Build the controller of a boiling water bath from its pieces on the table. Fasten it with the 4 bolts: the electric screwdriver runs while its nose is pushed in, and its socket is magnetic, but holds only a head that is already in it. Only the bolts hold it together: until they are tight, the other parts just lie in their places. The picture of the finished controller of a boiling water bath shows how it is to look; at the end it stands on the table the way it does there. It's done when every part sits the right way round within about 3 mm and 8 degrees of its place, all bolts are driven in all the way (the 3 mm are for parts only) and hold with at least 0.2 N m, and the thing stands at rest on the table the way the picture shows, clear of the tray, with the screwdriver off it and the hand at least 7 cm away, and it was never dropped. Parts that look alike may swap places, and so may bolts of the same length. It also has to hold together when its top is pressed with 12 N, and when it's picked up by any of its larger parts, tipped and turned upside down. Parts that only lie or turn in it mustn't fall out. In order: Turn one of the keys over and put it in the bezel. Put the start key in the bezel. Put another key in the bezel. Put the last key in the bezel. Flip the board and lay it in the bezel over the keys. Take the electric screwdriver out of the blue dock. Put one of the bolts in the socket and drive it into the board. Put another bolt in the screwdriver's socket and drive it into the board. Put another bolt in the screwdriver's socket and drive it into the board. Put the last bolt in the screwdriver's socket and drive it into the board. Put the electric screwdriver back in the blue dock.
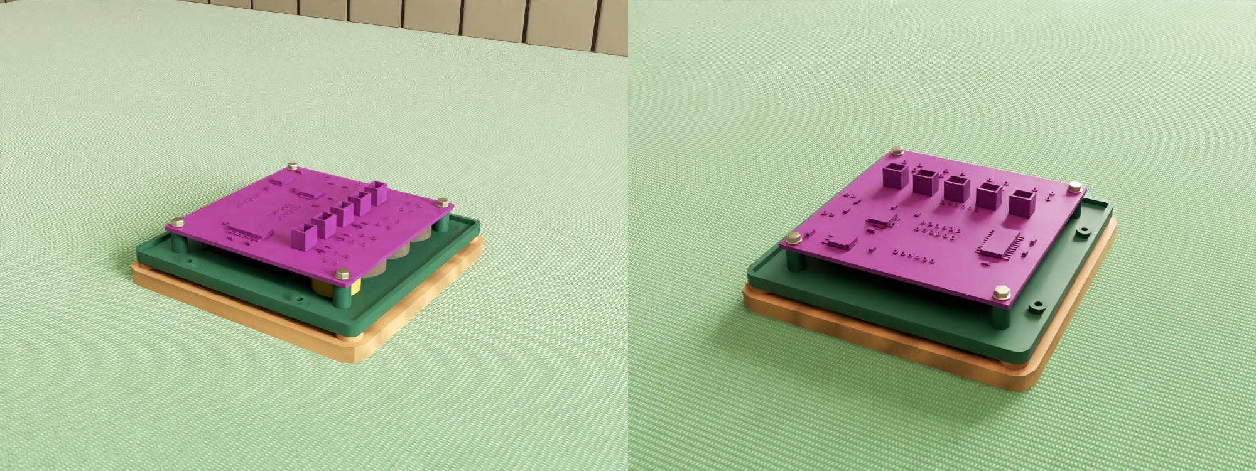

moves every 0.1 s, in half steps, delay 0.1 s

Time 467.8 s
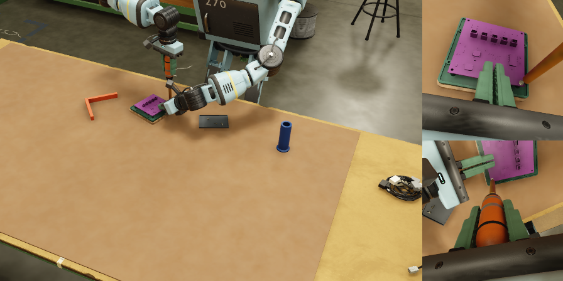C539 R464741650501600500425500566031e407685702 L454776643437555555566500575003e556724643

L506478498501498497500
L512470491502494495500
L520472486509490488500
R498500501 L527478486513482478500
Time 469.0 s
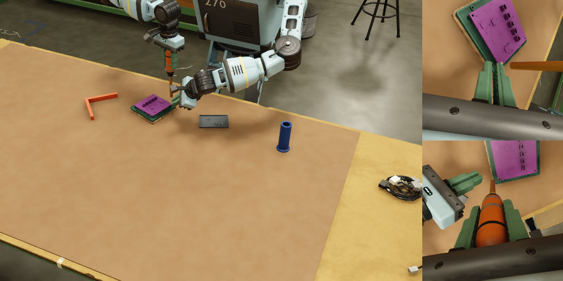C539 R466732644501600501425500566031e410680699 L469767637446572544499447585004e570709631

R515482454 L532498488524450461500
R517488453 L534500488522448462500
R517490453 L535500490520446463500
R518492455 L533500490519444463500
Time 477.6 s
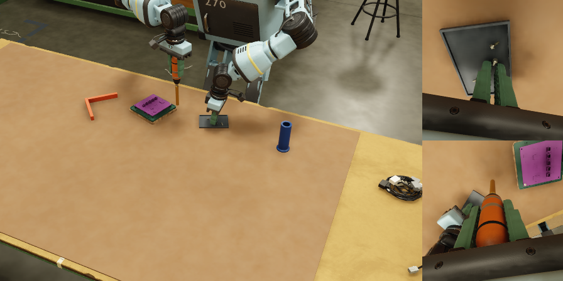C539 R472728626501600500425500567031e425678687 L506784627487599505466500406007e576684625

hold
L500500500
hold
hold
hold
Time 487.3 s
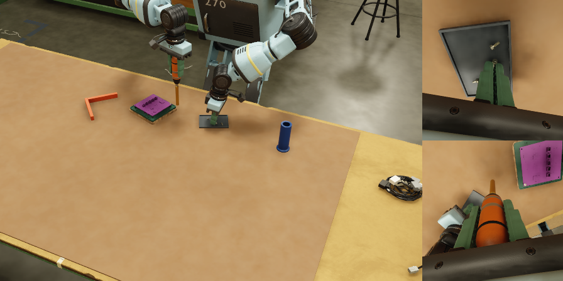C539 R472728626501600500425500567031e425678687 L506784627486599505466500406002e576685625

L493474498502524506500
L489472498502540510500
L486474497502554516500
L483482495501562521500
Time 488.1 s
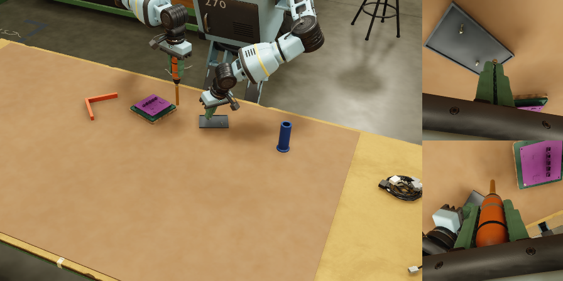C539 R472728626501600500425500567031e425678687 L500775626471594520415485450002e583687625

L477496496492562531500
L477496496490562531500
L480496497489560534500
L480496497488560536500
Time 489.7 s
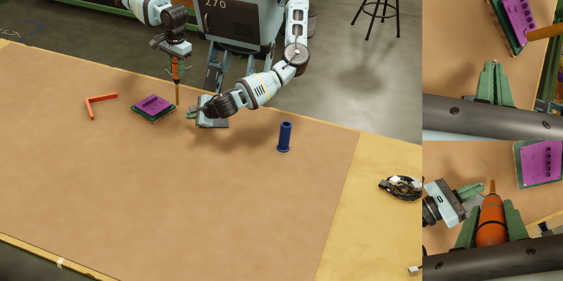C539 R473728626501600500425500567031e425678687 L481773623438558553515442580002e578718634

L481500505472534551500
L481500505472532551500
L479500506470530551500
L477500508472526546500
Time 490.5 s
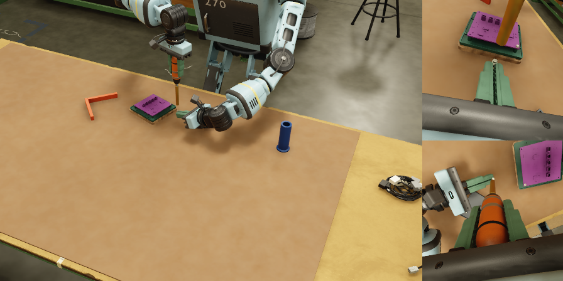C539 R473728626501600500425500567031e425678687 L472773626429537560565499576002e565726642

L495500504500502500500
hold
hold
hold
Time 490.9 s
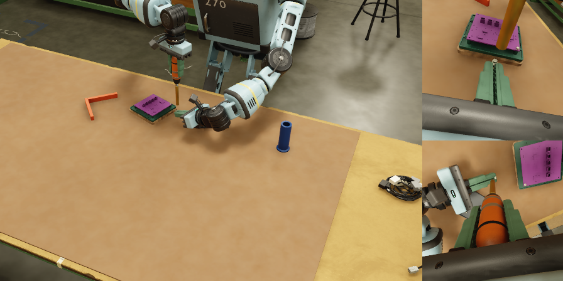C539 R473728626501600500425500567031e425678687 L471773627430537561566500575002e563726642

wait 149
R499504503500504500500
R498514505500512500500
R494522506500518500500
R494524506500518500500
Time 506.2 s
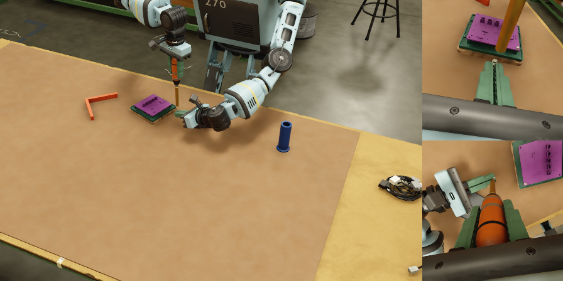C539 R472730626501600500429500571031e424679687 L471773627430537561566500575002e563726642

R496522506500514500500
R499514503
R500506500
hold
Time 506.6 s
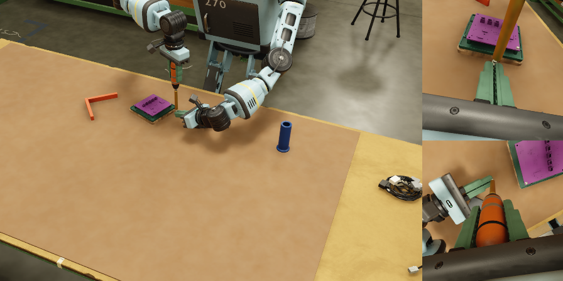C539 R471735627501600500435500576031e423681688 L471773627430537561566500575002e563726642

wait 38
R500500500
R499502498500502500500
R499504498500504500500
R500502500500506500500
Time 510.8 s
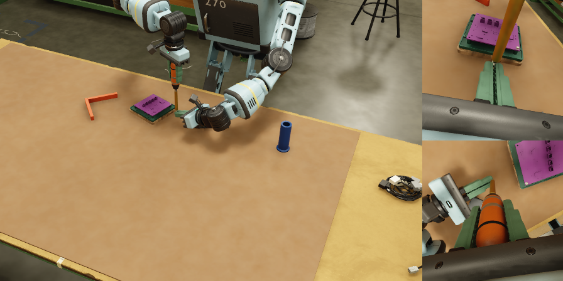C539 R471735627501600500436500576031e423681688 L471773627430537561566500575002e563726642

R500500500500506500500
R500500500500506500500
R500500500500508500500
R499500503500508500500
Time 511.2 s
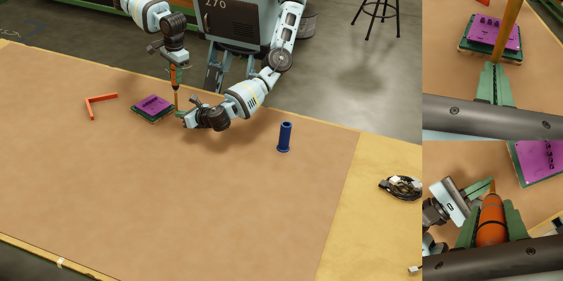C539 R471736627501600500439500579031e423682688 L471773627430537561566500575002e563726642

R498500501500506500500
R500500500500506500500
R499500498500508500500
R499500498500508500500
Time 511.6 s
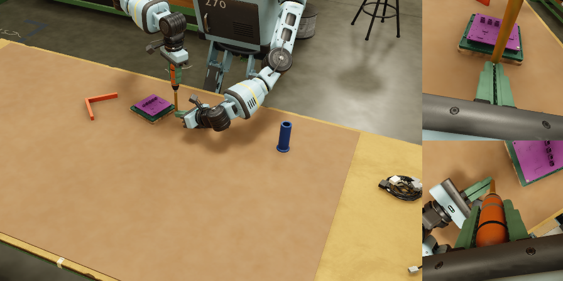C539 R471736627501600500443500582031e423682688 L471773627430537561566500575002e563726642

R500500500500506500500 L500498500
R500500500498506501500
R500500500498510501500
R500498500500514500500
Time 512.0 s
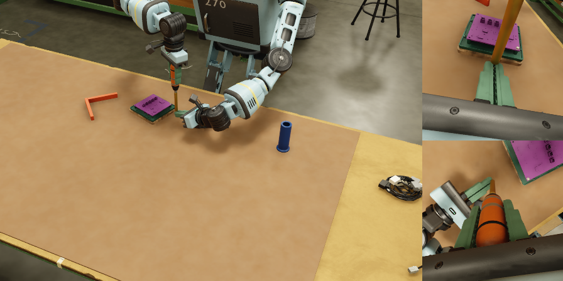C539 R471736627501600500448500585031e423682688 L471773627430537561566500575002e563726642

R500498500500514500500
R500498500498512501500
R500498500498508501500
hold
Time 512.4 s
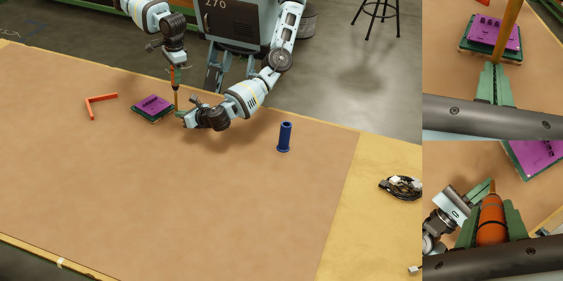C539 R471736627501600500456500590031e423682688 L471773627430537561566500575002e563726642

hold
hold
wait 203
L500502500500500500514
L500502500500500500510
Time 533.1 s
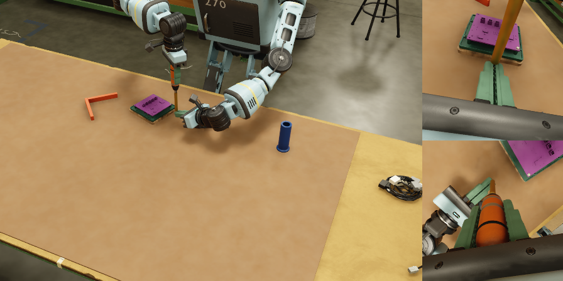C539 R471736627501600500457500590031e423682688 L471773627430537561566500575002e563726642

hold
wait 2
R499496503
R496492506
R487488511
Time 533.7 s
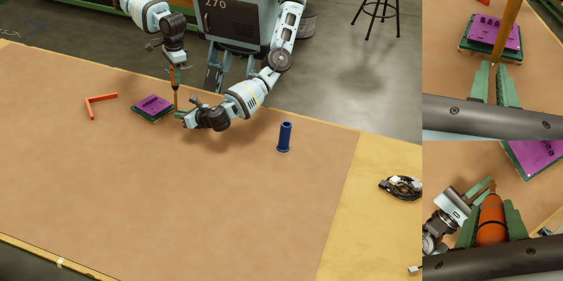C539 R471736627501600500457501590031e423682688 L471773627430537561566500575012e563726642

R478486516502498499500 L498500501
R465490521502494499500
R453492528500488500500
R441496532500484500500 L499502503
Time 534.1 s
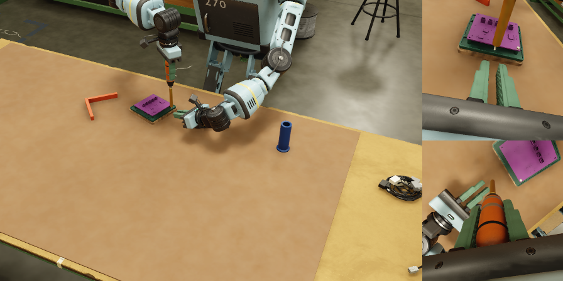C539 R465734631501600500455500589031e418681691 L471773627430537561566500575012e563726642

R433500533500480500500 L494502506
R429504532500480500500 L487500516497500499500
R429504532500480500500 L477496523494500496497
R431506532501480502500 L464494535493500492505
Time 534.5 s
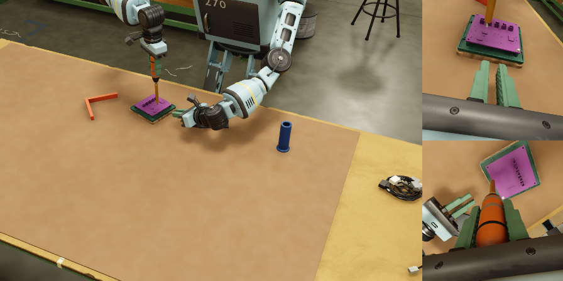C539 R450734638501600500442501582031e408682701 L468773629430538561566500575012e563726643

R433508531501480502500 L455492546492500490506
R436514530502480499500 L448494555490500491500
R442516528502482499500 L445496558490500489500e480488499
R453518523500486500500 L447502558490500489500
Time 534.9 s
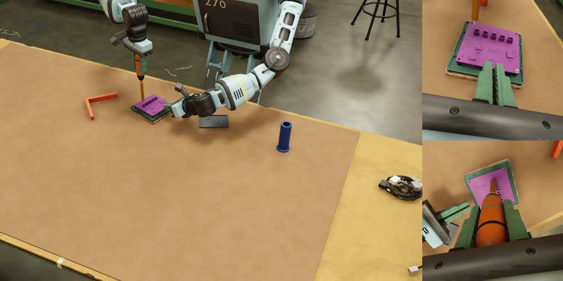C539 R436737645501600501431500572031e399683711 L458772639433547558566500575004e561726643

R464518517498488501500 L451506552490500491500
R476516511 L462510542493500492500
R487510505 L470510530496500495500
R496504501 L483510517497500497500
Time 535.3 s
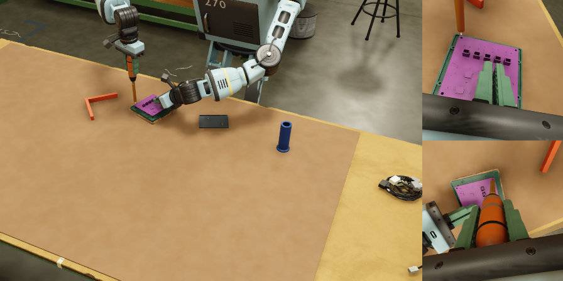C539 R429741648501600500426500567031e395684717 L449774650437555555566500575004e555724644

L490508508
R500498500500498500500
hold
hold
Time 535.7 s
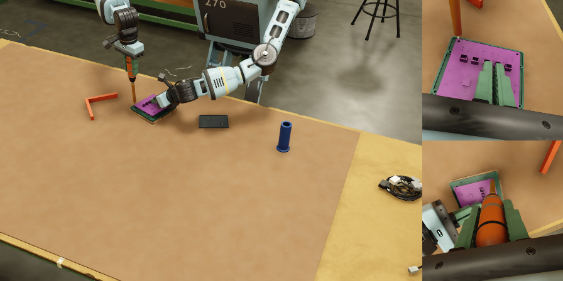C539 R429741648501600500425500566031e395685718 L447775651437556555566500575004e552724645

hold
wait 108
R502502499
R504504499
R504506499
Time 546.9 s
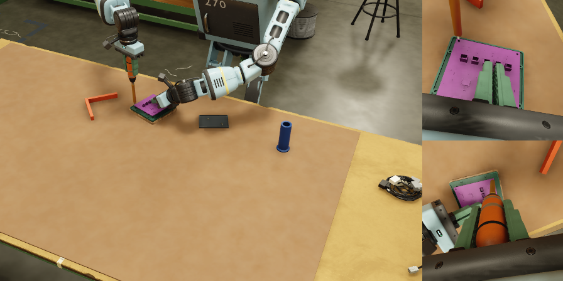C539 R429741648501600500425500566031e395685718 L447775651437556555566500575004e552724645

R502504499
R502502499
hold
hold
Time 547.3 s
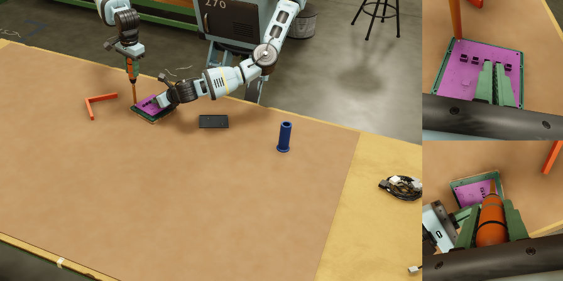C539 R430742648500600500425500566031e396685717 L447775651437556555566500575004e552724645

R501498502
R499498503
hold
R499500498
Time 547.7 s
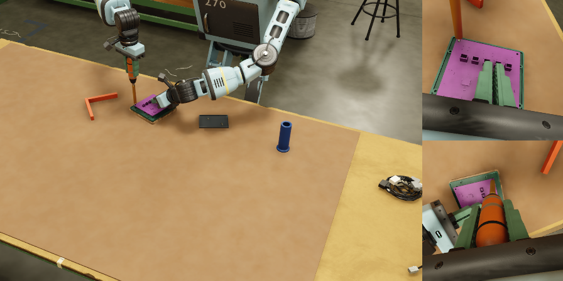C539 R430742648500600500425500566031e396685717 L447775651437556555566500575004e552724645

hold
R501498497
hold
R503498501
